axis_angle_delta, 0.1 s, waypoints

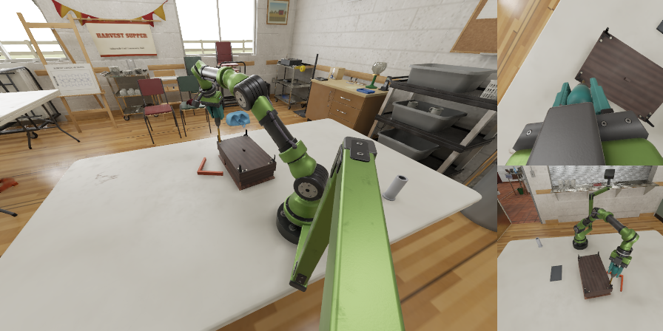R 494 -261 254, 1 -37 -93, -100 -4 0, 39. Camera 16 421 561, 33 -73 -60, -91 -41 0

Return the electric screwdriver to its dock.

position: 0.0 0.0 0.1; rotation: -0.84 0.18 0.51 0.8; gripper: 0.0
